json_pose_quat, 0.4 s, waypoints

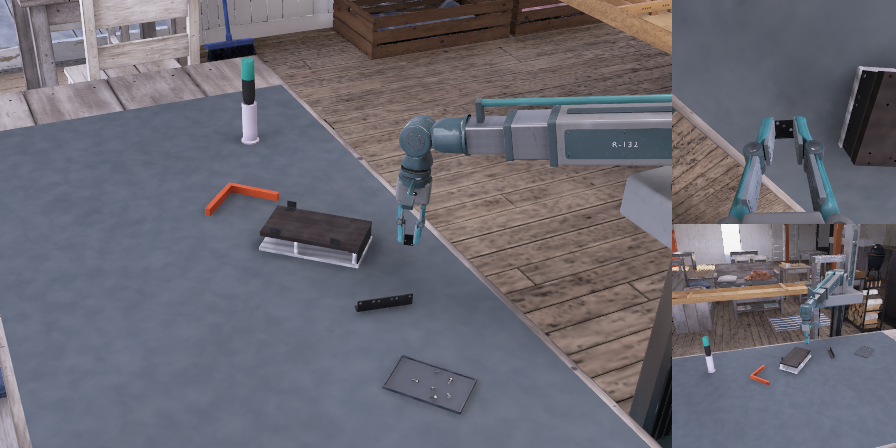R 463 -396 64, 7 7 -100, 81 -59 1, 20. Base. Camera 1313 962 1097, -38 -76 -54, -90 43 2
{"arm": {"position": [0.463, -0.396, 0.064], "rotation": [0.014, -0.891, -0.451, -0.045], "gripper": 0.020}, "base": [0.000, 0.000, 0.000]}

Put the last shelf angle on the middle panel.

{"arm": {"position": [0.502, -0.490, 0.093], "rotation": [0.034, -0.901, -0.423, -0.092], "gripper": 0.011}}
